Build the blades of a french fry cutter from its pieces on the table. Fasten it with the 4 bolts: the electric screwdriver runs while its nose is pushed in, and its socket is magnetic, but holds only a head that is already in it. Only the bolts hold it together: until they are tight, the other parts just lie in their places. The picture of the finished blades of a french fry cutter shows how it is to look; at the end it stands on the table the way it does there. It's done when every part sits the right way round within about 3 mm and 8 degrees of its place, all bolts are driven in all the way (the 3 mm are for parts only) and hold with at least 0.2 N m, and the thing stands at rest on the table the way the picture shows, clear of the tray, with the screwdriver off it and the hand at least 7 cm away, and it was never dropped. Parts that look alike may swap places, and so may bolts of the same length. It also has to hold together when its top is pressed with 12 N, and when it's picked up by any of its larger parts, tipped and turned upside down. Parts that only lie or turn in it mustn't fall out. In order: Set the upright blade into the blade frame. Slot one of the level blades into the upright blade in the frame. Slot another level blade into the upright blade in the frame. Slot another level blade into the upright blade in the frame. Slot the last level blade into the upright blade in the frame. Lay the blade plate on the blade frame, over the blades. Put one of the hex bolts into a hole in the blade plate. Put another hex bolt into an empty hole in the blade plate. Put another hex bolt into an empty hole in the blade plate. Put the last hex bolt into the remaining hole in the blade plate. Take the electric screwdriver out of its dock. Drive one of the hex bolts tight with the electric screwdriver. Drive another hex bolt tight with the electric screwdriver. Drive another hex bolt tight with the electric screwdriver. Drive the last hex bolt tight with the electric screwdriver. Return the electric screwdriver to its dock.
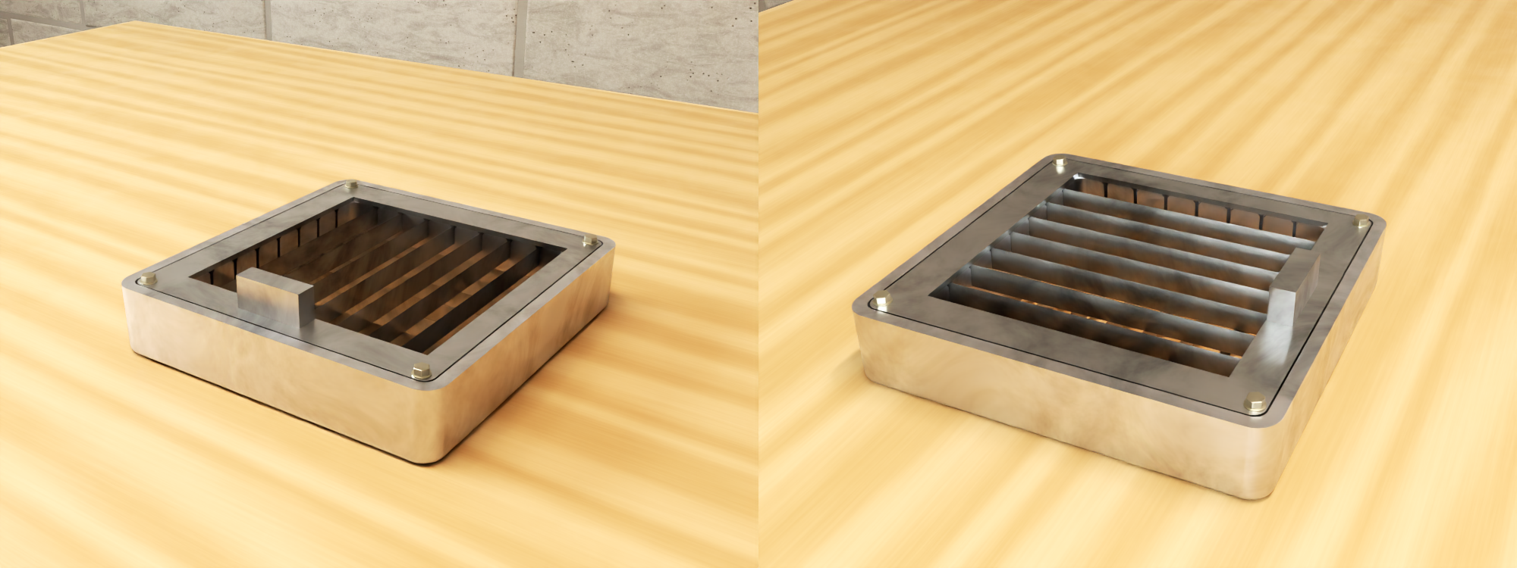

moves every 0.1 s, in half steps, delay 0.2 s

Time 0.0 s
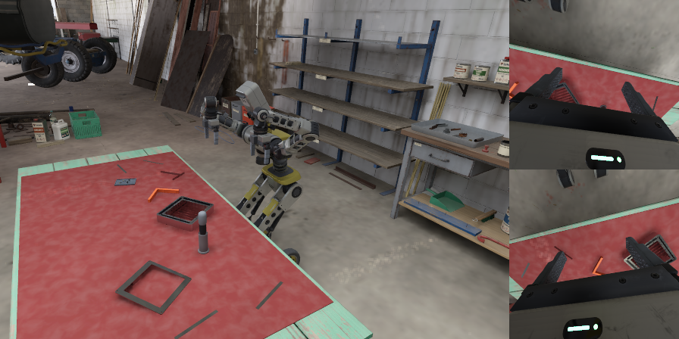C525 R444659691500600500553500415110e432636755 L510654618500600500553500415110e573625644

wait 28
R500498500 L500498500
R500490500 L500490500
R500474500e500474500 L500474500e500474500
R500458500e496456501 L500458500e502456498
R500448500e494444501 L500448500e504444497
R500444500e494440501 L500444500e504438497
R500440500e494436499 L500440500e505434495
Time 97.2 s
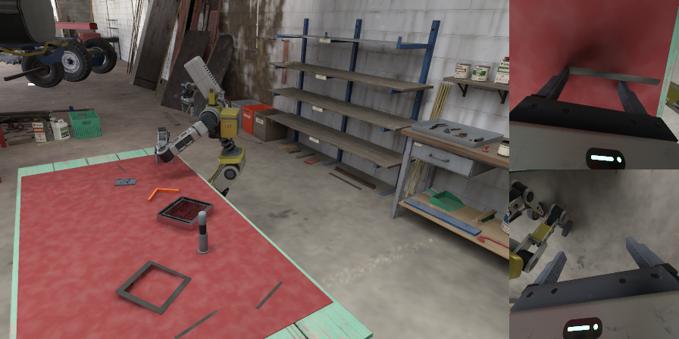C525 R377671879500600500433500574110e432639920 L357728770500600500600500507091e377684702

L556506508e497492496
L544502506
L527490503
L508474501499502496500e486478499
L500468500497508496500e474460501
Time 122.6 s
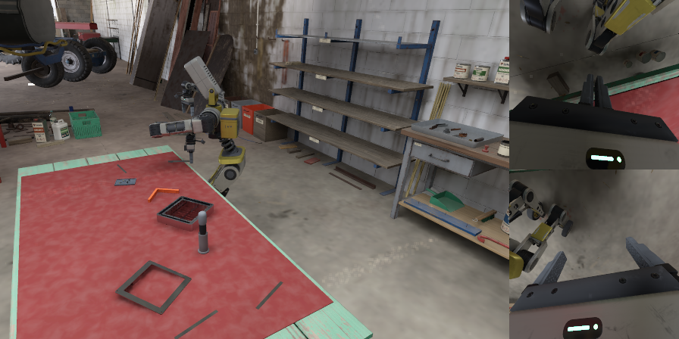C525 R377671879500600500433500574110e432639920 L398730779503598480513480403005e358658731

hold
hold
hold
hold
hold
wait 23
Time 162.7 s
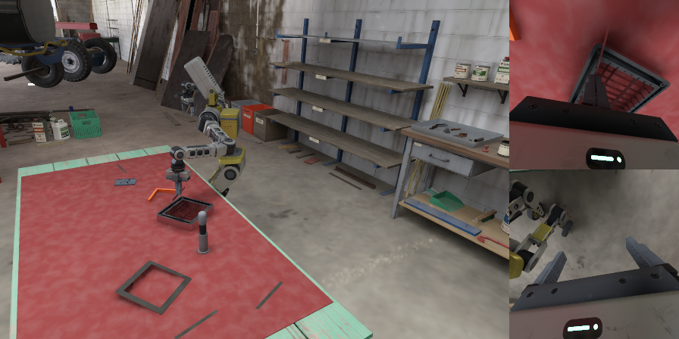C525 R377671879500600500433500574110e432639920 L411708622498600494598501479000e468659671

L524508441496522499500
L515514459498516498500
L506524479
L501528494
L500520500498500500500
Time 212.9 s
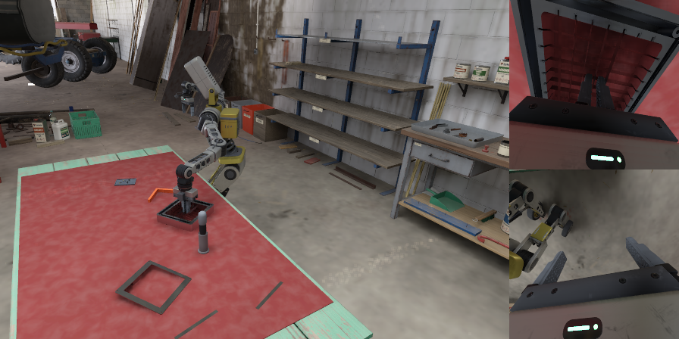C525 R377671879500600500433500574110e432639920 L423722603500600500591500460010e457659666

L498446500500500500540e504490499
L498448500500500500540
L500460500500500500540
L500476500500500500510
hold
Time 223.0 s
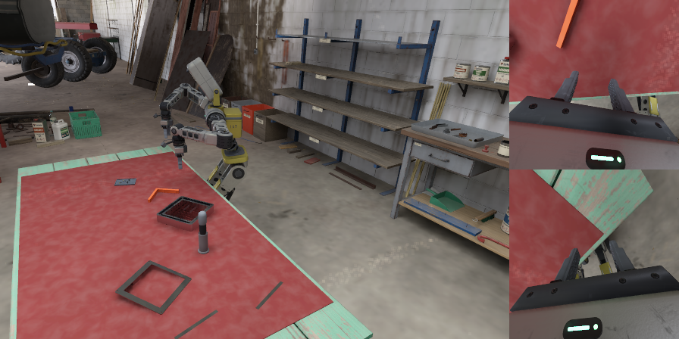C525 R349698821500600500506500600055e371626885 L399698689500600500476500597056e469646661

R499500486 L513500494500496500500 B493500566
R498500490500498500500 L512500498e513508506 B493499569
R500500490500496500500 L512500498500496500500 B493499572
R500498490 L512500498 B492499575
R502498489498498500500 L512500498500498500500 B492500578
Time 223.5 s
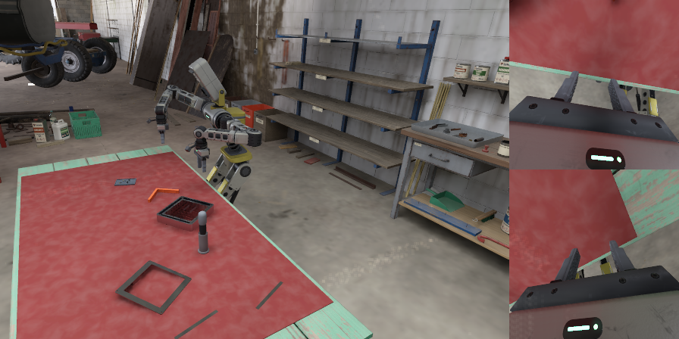C525 R349698790500600501476500597055e352626860 L435698680500600500448500585056e507646673

R502500489498498500500 L512500500500498500500 B492500580
R501502492500498502500 L508500501 B492499581
R501500494500498502500 L506500501500498498500 B491499583
R501500496500498500500 L505500503 B491499584
R503500495 L506500501500498500500 B491500585
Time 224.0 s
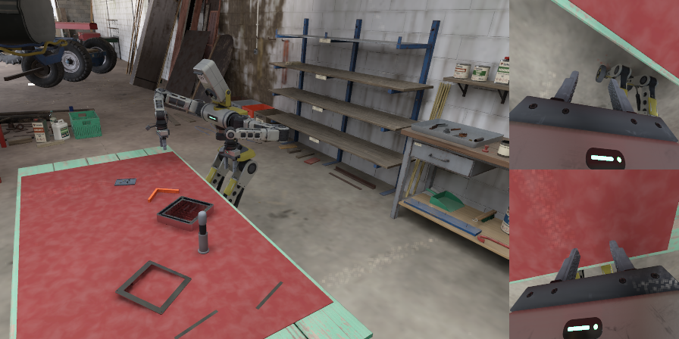C525 R358698759500600500447500585055e340626827 L475698682500600500423500564056e545647699

B491500586
R502500498 L502500502 B491499586
B491499586
B491499585
B491499585
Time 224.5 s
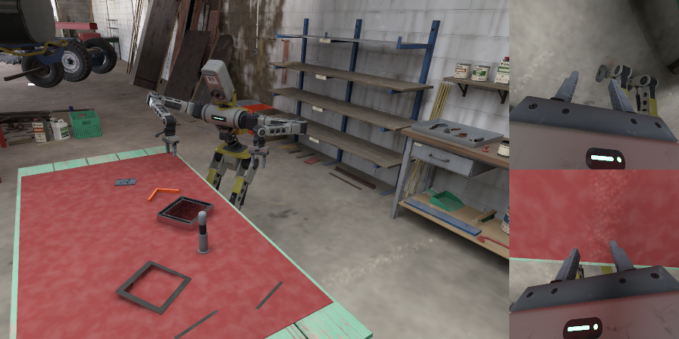C525 R379698732500600500422500562055e339626790 L515698698500600500406500535056e575647738

R498500502 L500500498 B492499584
L498500498 B492500582
R496500503 L497500496 B492500581
R496500503 L497500496500502500500 B492499579
R494500503 L495500497 B492499577
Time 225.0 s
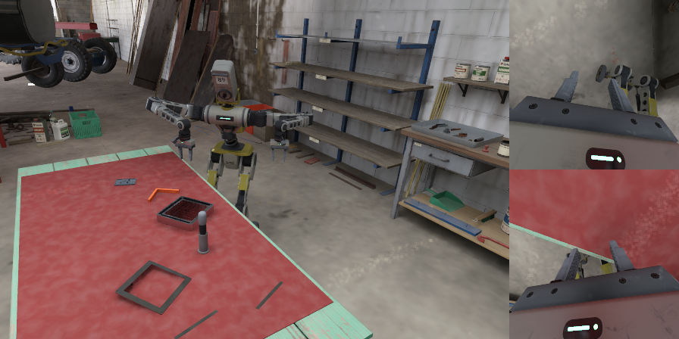C525 R402698715500600500407500537055e349626756 L542698722500600500400500506056e589647781

R492500503500502500500e495494505 L493500495500502500500 B492500574
R492498503 L497500492 B492500572
R492500503500504500500 L497500492500502500500 B493499569
R490502502 L494500491 B493499565
R488500502500502498500 L494500489502504500500 B494500561
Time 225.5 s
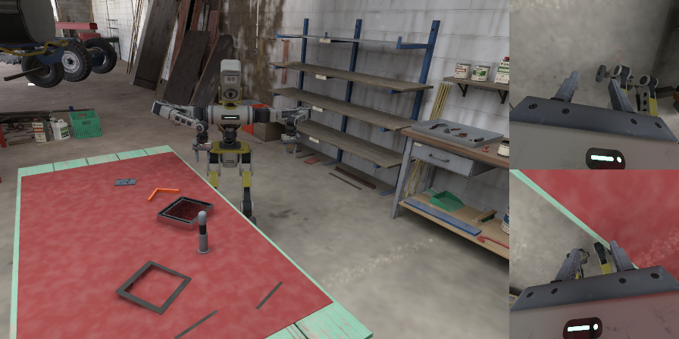C525 R432698706499600500400499506055e366625731 L563698754500600500403500476056e591646821

R491500504500502500500 L496500489 B494500558
R490500502500504500500 L496500489500504500500 B494500555
R488500500500504500500 L496500489 B495500550
R486500501500504500500 L496498487500504500500 B496500546
R484500501500504500500 L497500482500504500500 B496500541
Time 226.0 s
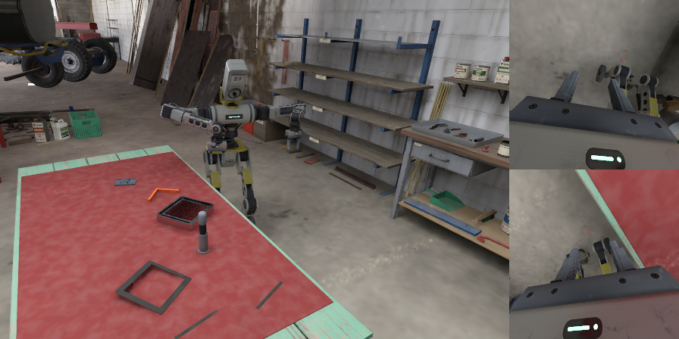C525 R452698705500600500401500486055e383626715 L571698779500600500410500457056e585646850

R484500501500504500500 L497500482500504500500 B496500537
R484500501500504500500 L495500485500504500500 B496500532
R486500499500504500500 L497500484500504500500 B497499527
R484500499500504500500 L497500482500504498500 B498500522
R484500499500504500500 L497500482500504498500 B498500517
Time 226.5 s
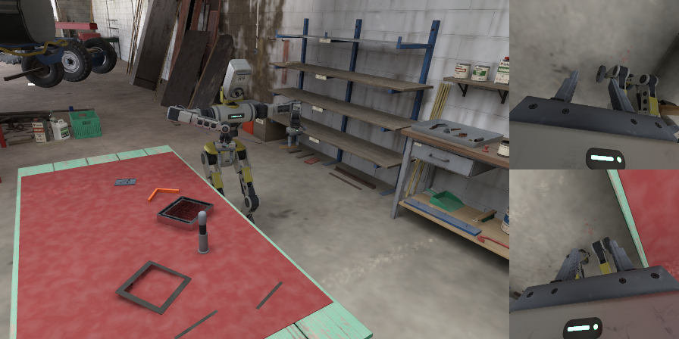C525 R463698707500600500403500475055e393626708 L573698794500600500415500447056e580646866

R484500499500504500500 L499500482500504500500 B499500512
R484500499500504500500 L497500482500504500500 B499500507
R484500499500506500500 L497500482500506500500 B500500502
R484500501 L497500484 B504500500
R488500500500502500500 L498500488500502500500 B509500500
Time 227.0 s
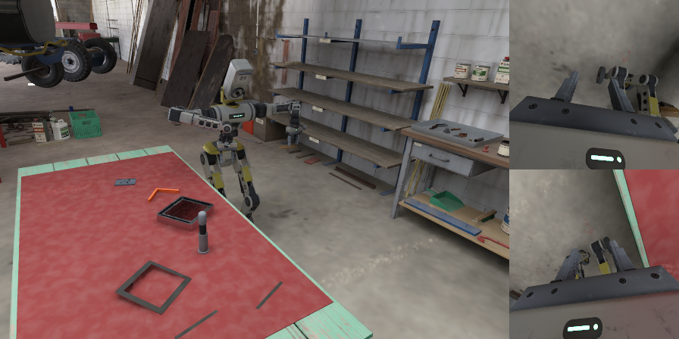C525 R465698707500600500404500473055e394627706 L572698796501600500416501445056e579647868

R493502497500502500500 L501500492500502500500 B514500500
B518500500
R500500500 B523500500
R502500500 B528500500
B533500499
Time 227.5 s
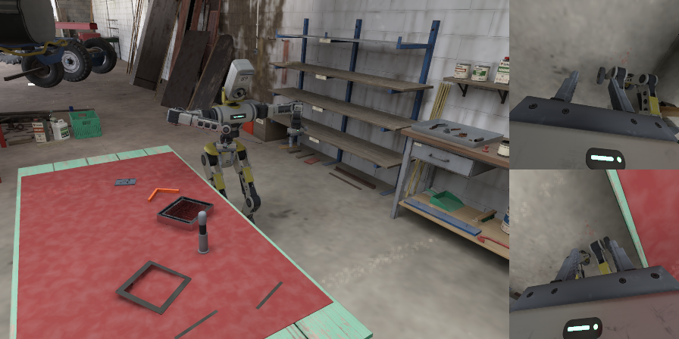C525 R465698702500600500403500476055e394628702 L575698789501600500415500447056e584647861

L500502498 B537500499
B542500500
L500500500 B546500500
B549500500
B553500499
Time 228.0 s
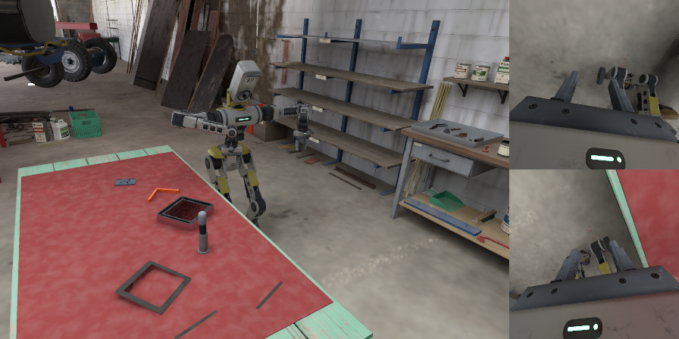C525 R475698687500600500403500476055e404628686 L585698773501600500415500447056e594647844

B556500499
B559500500
B562500500
B565500499
B568500499
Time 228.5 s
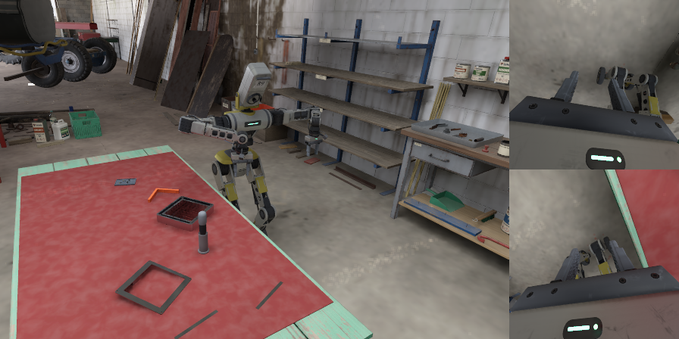C525 R490698661500600500403500476055e419628661 L600698748501600500415500448056e609647819

B570500500
B571500500
B572500499
R498500500 B573500499
L500500498 B574500499
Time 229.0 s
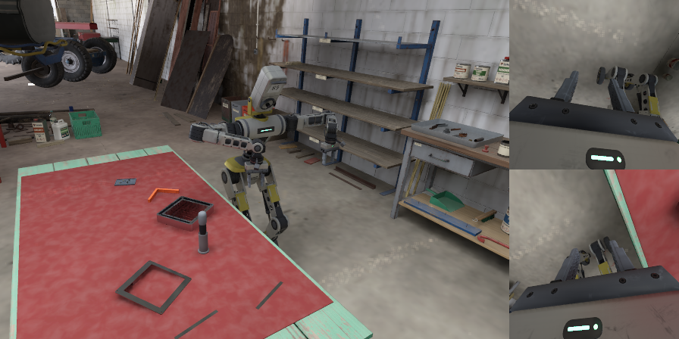C525 R509698629500600500403500476055e439628629 L620698716501600500415500448056e629647787

R500500500 L500500500 B574500500
R502500500 B574500500
B574500499
R500500500 B573500499
L500500498 B572500499
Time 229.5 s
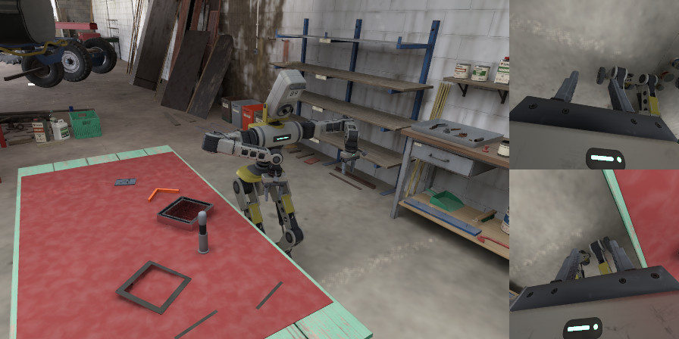C525 R530698595500600500403500476055e459628595 L641698681501600500415500448056e650647752

L500500500 B571500500
B570500500
B567500500
B565500499
R498500500 L498500500 B562500499
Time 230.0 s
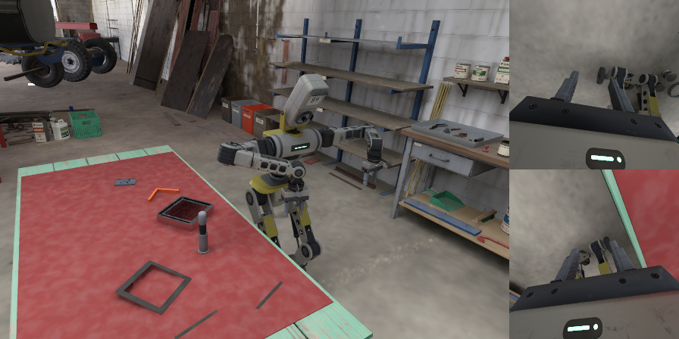C525 R551698561500600500403500477055e480628561 L662698647501600500415500448056e671647718

B559500499
R500500500 L500500502 B556500500
L500500502 B553500500
B550500500
B546500499
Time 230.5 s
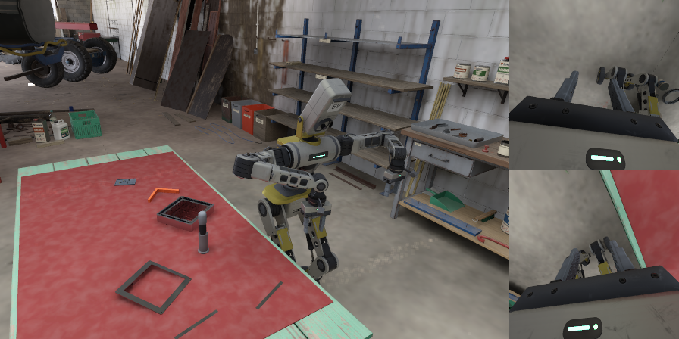C525 R568698532500600500403500477055e497628533 L679698618501600500414500448056e688647689

B541499499
B537500500
B532500500
B528500500
B523500500
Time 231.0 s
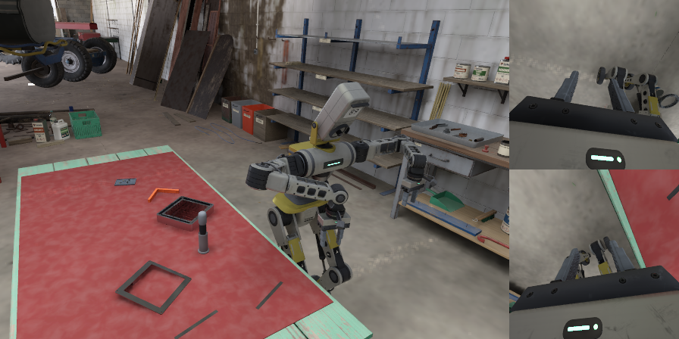C525 R580698511500600500403500477055e509628512 L691698597501600500414500448056e701647668

B518500500
B513500500
B509500500
hold
hold
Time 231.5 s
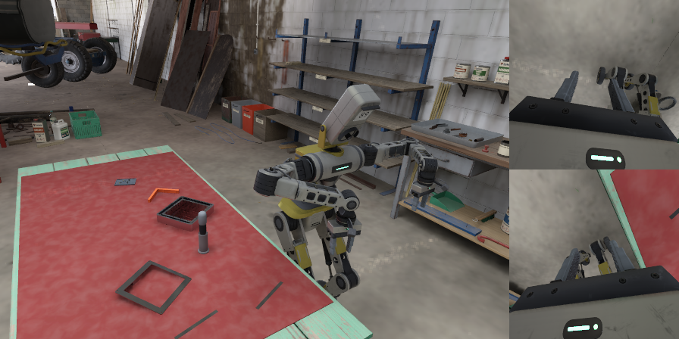C525 R586698501500600500403500477055e515628502 L697698587500600500414500448056e707647658

hold
hold
hold
hold
hold
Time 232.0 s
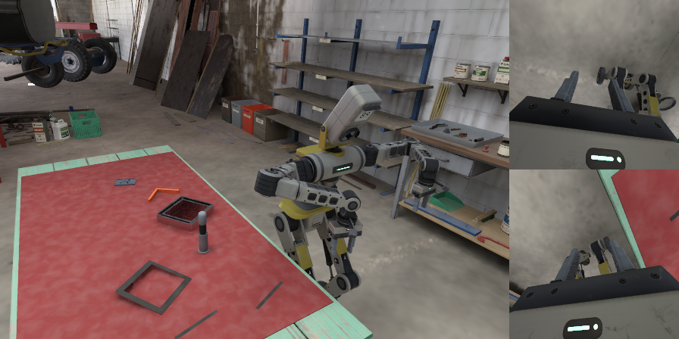C525 R587698500500600500403500477055e516628501 L698698586501600500414500448056e707647657

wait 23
B509500500
B524500500
B538500500
B543500500
B539500500
B525500500
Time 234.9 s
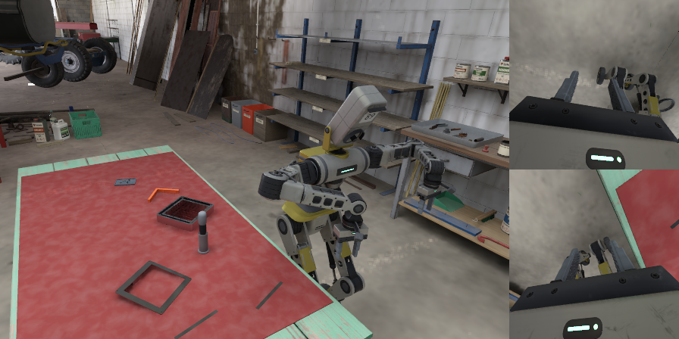C525 R590698495500600500403500477055e520628493 L701698580501600500414500448056e712647650

B509500499
R494498503 L498498500 B502500493
R486498502500504500500 L496498489500504500500 B504500482
R475502498500508500500 L495500472500508500500 B510500470
R467502500500508500500 L492502465500508500500 B514499460
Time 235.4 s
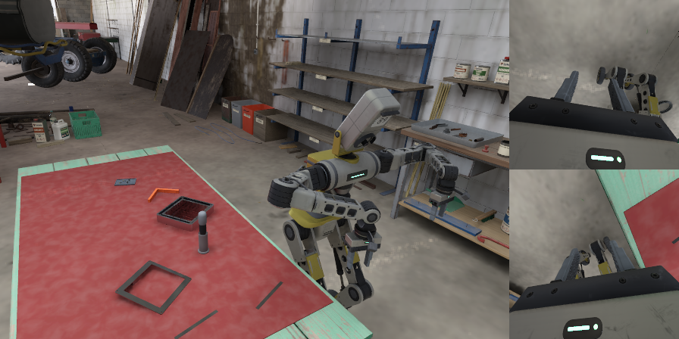C525 R596698483500600500403500478055e525628484 L708698567501600500414500449056e719647638

R468500504500508500500 L492500465500508500500 B518499452
R470500505500508500500 L490500467500508500500 B521499444
R474500505500508500500 L491500471500508500500 B524499436
R477500506500508500500 L489500475500508500500 B525499430
R479500508500506500500 L488500478500506500500 B527498426
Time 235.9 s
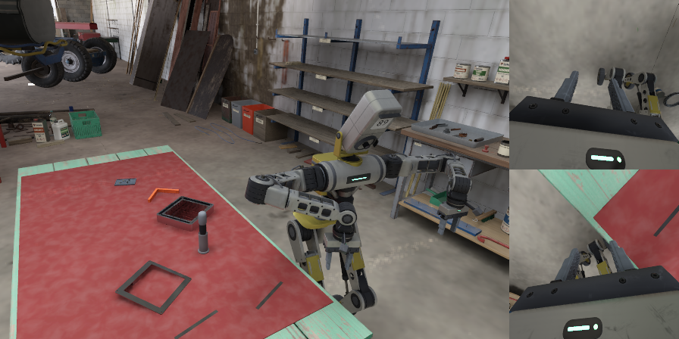C525 R575698479500600500400500501055e506631494 L704698534500600500404500470056e731648601

R483500507500504500500 L489500484500504500500 B528498423
R487502506500504500500 L492500487500504500500 B528498422
R493500505 L495500493 B528498422
B528498424
R500500498 L500500502 B526498426
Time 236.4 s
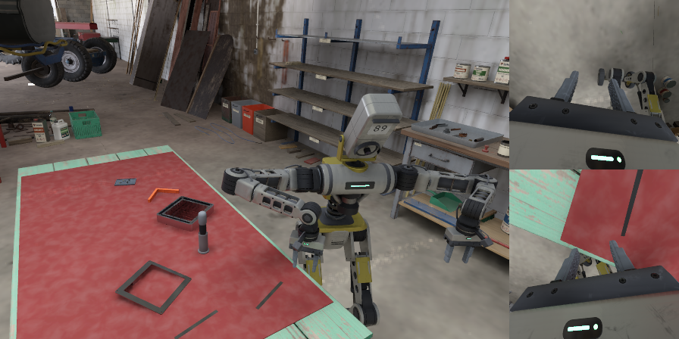C525 R547698478500600499406500534055e485634516 L686698488500600500400500504056e733648543

R503500495502498500500 L505500505 B524498431
R507500495 L510498508498498500500 B523499437
R512500490500496500500 L514500510498496500500 B520499445
R515500483500494502500 L519500513500494500500 B517499453
R515500481500492502500 L521498516500492500500 B514499462
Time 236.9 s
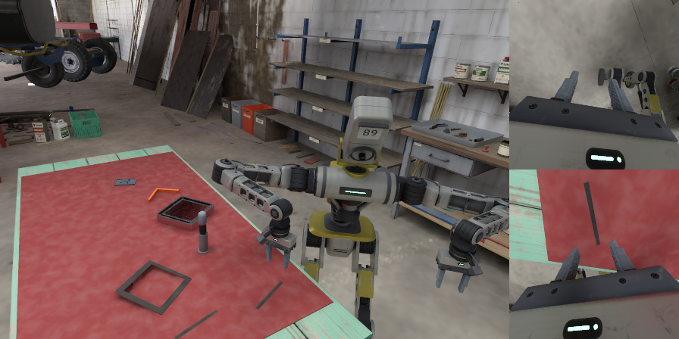C525 R524698483500600500419500558055e475633535 L662698456500600500405500530056e722648496

R516500479500492500500 L525500514500492500500 B510500472
R520500476500492500500 L529500515500492500500 B506500482
R522498476498492500500 L534500518500490500500
R520498476498492500500 L531500517500490500500
R517500481500492500500 L525500514500494500500
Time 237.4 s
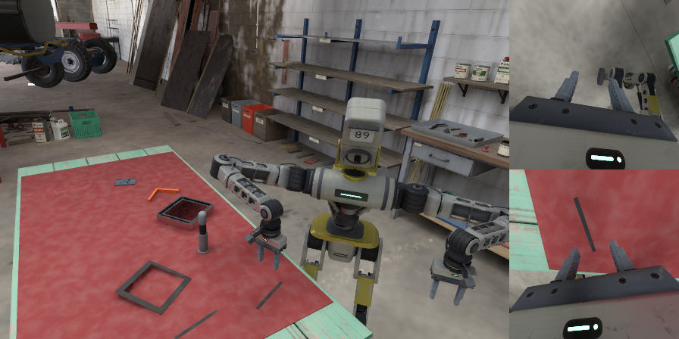C525 R518698481500600500422499563055e474631537 L654698445500600500407500536056e716648481

R510500488 L514500510500496500500
R503500495
R500500498
Re502492500 L502500500
hold
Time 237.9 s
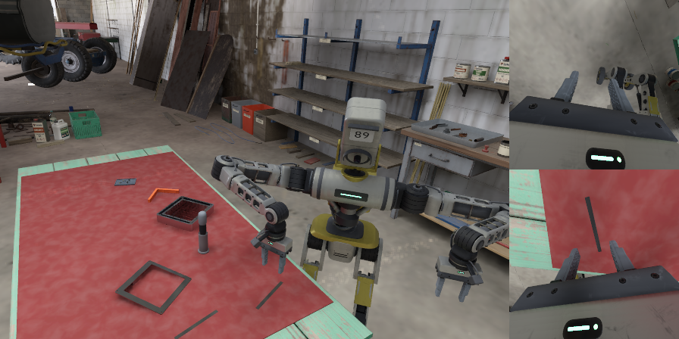C525 R522698477500600500419500559055e476629531 L659698448500600500405500531056e719647488

hold
R500500500
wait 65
R500504500
R500516500
R500532500
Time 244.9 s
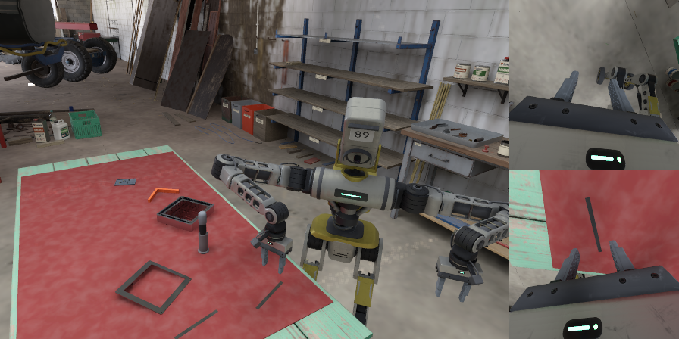C525 R522698477500600500419500559055e476628531 L659698448500600500405500531056e719647488

R500554502
R498570500500498500500
R498576500
R498574500
R498566500
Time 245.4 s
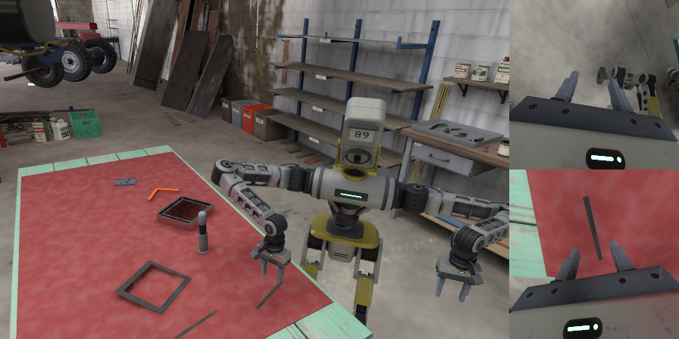C525 R522711477500600500419499558055e476632528 L659698448500600500405500531056e719647488

R500556500
R500540500
R498526500e498522498
R498520500
R500518500
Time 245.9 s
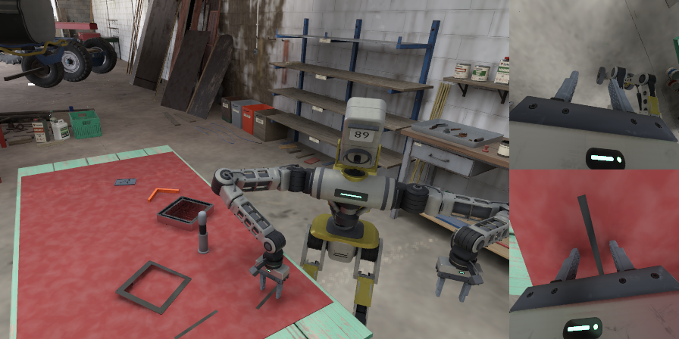C525 R521726477499600500419499558055e476640524 L659698448500600500405500531056e719647488

hold
hold
hold
hold
hold
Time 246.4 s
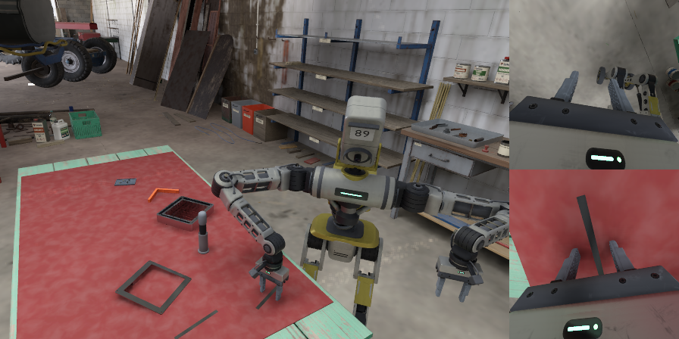C525 R521728477500600500419500558055e476642524 L659698448500600500405500531056e720646488

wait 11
R498510502500500500475
hold
R498510500500500500463
hold
R496510503500500500492
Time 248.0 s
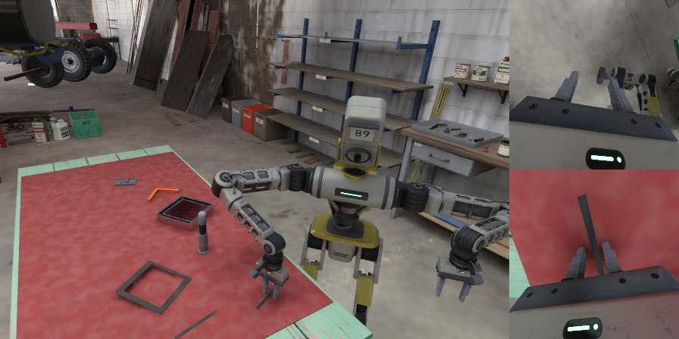C525 R521728477500600500419500558019e476642524 L659698448500600500405500531056e720646488

hold
R498510500500500500495
hold
hold
hold
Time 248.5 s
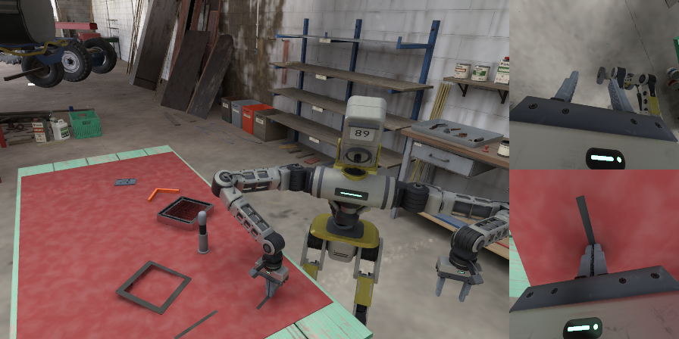C525 R521728477500600500419500558002e476642524 L659698448500600500405500531056e720646488

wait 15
R498510502
R500504500
R500500500502500502511
R500498500
R500500500500500500500
hold
R500502500500500500512
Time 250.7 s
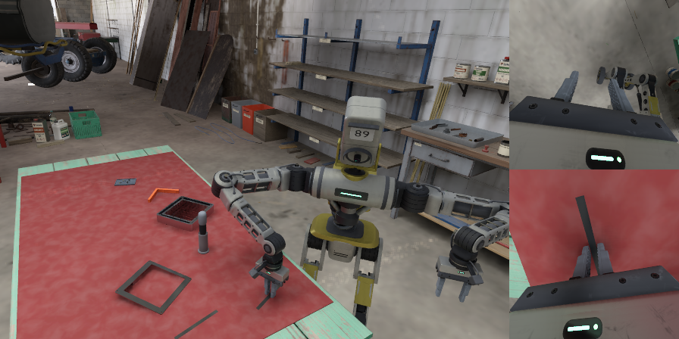C525 R521728477500600500419499558014e476642524 L659698448500600500405500531056e720646488

R500506500
R500510500500500500504
hold
R502510500500500500489
hold
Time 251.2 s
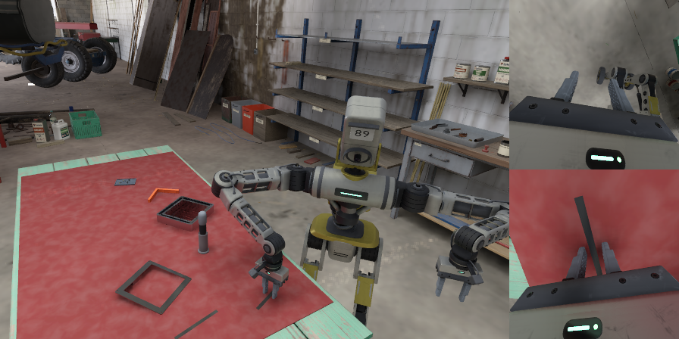C525 R521728477499600500419500558028e476642524 L659698448500600499405500531056e719646488

R500510500
hold
R498510500500500500493
hold
R500510500500500500494
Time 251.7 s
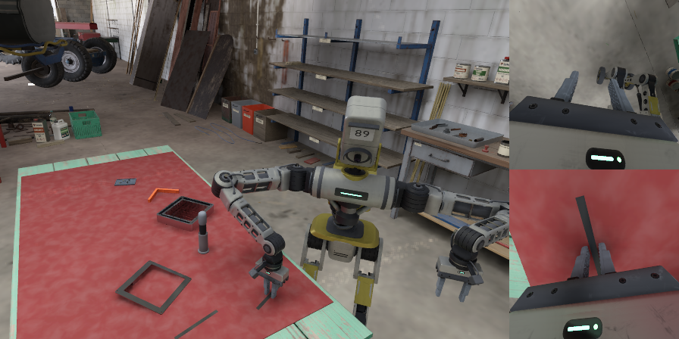C525 R521728477500600500419500558018e476642524 L659698448500600500405500531056e720646488

hold
hold
hold
R500510502
hold
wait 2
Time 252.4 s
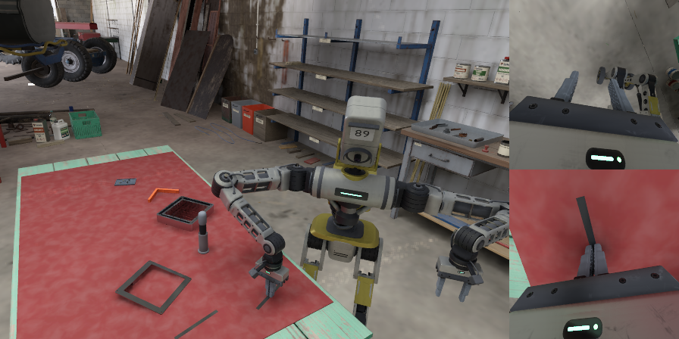C525 R521728477500600499419500558003e476642524 L659698448500600500405500531056e720646488

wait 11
R498506502
R498500500502500500510
R500498500
R500498500500500500514
R500502500
R500510500500500500504
R500510500
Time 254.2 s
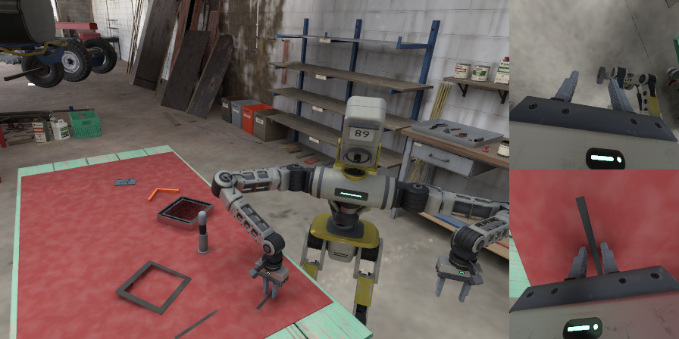C525 R521727477500600500419500558025e476642524 L659698448500600500405500531056e720646488

R500508500500500500489
hold
R500508500500500500493
hold
R498508500500500500495
